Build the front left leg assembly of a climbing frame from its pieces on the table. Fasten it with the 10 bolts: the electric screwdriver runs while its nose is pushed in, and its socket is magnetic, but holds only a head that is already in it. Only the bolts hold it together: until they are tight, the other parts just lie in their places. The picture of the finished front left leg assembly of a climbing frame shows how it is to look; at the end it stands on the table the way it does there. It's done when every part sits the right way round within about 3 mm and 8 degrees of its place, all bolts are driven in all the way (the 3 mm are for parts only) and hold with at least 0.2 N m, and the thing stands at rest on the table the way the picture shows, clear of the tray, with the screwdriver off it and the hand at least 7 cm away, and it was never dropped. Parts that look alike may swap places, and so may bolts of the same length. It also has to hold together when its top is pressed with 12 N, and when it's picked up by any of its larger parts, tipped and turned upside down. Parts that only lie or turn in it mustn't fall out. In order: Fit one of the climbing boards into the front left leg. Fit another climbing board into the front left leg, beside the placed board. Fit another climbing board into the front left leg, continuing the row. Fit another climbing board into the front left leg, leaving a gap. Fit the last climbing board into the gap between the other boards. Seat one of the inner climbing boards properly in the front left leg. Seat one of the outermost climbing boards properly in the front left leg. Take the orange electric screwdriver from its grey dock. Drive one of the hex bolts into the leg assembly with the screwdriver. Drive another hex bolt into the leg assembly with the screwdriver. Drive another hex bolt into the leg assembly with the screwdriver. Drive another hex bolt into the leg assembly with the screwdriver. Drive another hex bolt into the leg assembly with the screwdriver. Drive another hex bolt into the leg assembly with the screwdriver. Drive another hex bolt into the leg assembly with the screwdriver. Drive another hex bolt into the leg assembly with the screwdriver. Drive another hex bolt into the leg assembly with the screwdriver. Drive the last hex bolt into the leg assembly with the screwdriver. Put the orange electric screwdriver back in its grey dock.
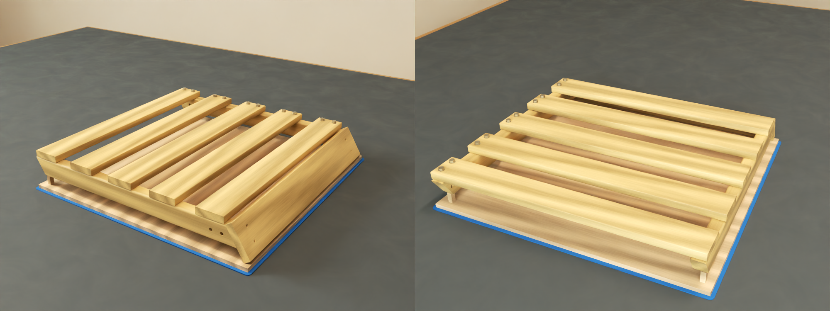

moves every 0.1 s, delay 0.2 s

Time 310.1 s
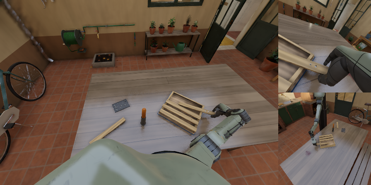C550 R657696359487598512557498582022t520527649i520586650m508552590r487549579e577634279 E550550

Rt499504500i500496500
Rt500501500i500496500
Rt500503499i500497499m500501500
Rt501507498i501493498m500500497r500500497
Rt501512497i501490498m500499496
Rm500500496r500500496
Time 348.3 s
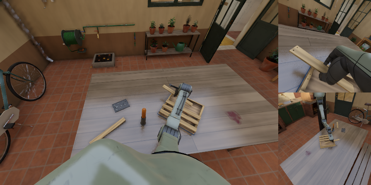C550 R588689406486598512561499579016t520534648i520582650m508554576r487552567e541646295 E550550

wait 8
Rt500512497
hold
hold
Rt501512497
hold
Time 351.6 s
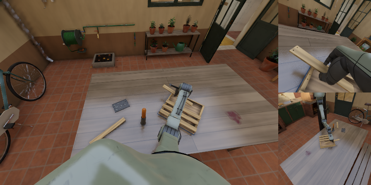C550 R588689406486598512561499579016t520533648i520582650m508554576r487552567e541646296 E550550

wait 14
R503500498500500499500i502486497
R507499497501500497500
R515499494503500493500
R523499491505500490500i502487497
R531501487506500487500
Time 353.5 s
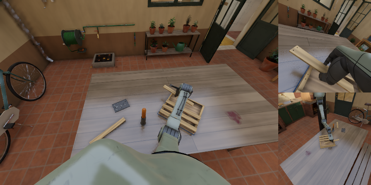C550 R591689405490599513561496579016t520533648i520582650m508554576r487552567e541647295 E550550

R536502486506501484500
R531504487506501486500t500512497
R523504490505500489500
R514504494503500493500
R507504496501500497500t501512497
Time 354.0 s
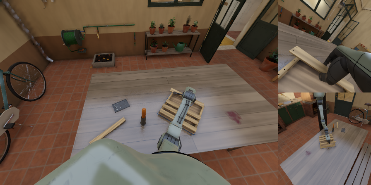C550 R609690399515596524557472577016t519533648i520582650m508555576r487552567e541653285 E550550

R503502498
R501500499500500499500
R500500500
hold
hold
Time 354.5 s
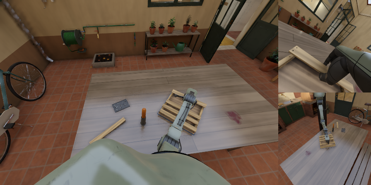C550 R611691398518595525556469577016t519533648i520582650m508555576r487552567e541653284 E550550

hold
hold
hold
hold
hold
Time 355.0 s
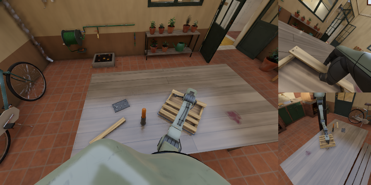C550 R611691398518595525556469577016t519533648i520582650m508555576r487552567e541653284 E550550

hold
hold
Rt502512497
hold
hold
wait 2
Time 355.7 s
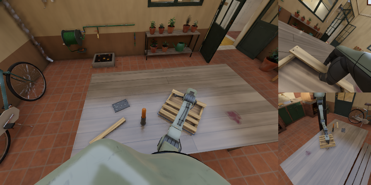C550 R611691398518595525556469577016t520533648i520582650m508555576r487552567e541653284 E550550

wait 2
Rt501511498i502488498
R500502500t500509498i501490498
R499506500500501500500t500508498i501491498
R499510500t501507498i501493498
R499512500501501500500t501507499
R500510500t501507499i501494499
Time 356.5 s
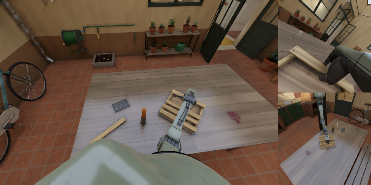C550 R611693398518595525556469577016t519532648i520582650m508555576r487552567e540653284 E550550

R500508500t500506499
R500505499i500495499
Rm500499500r500500501
Rm500499501
hold
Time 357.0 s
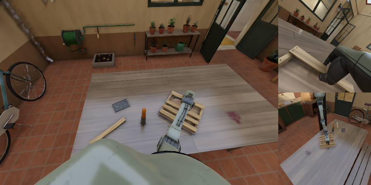C550 R611697398519595525557469576017t520532649i520582650m508554576r487552567e540654284 E550550

R500500500r500499501
hold
hold
hold
Rm500500501
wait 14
R500500501
hold
R500500500
hold
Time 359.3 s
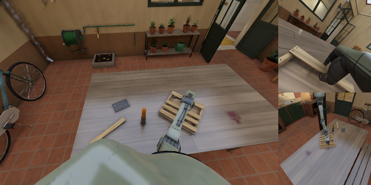C550 R611697398519595525557469576016t519532649i520582650m508554578r487551569e540654284 E550550

hold
hold
hold
hold
hold
Rt500505499
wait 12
Rt500502500i500498500
Rt500499500i500501500
hold
Rt500499500
Rt500499500i500501500
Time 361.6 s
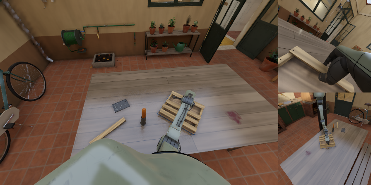C550 R611697398519595525557469576018t519531649i520584650m508554578r487551569e540654284 E550550

Rt500498500i500502500
Rt500496500m500499505r500498505
Ri500501500m500499508r500499506
Rm500499509r500499507
Rm500500506r500499506
